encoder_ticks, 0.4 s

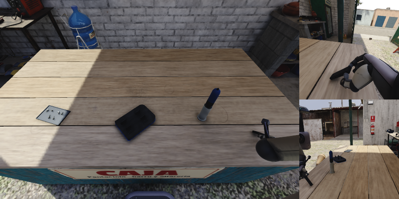R joints 151 46 -36 121 20 50 38, 370 -518 60, 66 -18 -73, -27 -96 0, 8, tips 15 24 90, 15 53 91, 6 37 57, -8 35 51. Torso joints 698. Base. Head 0 50. Camera 127 -2 606, 64 0 -77, 0 -100 0
3770,2572,1642,3425,2274,2618,2482,8,15,24,90,15,53,91,6,37,57,-8,35,51,698,0,0,2048,2048,2616

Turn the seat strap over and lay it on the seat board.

3639,2461,1670,3381,2494,2444,2324,5,15,25,90,16,50,90,6,37,57,-8,35,51,698,0,0,2048,2048,2616
